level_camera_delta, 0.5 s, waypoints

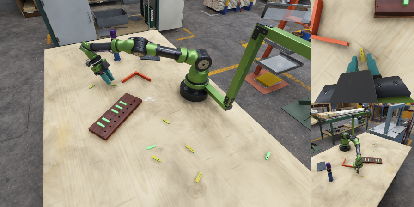R -265 635 805, 43 89 -14, -30 0 -95, 28. Camera 1430, 1 72 70, 100 -1 0

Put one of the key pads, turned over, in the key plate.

R500516500500500500482
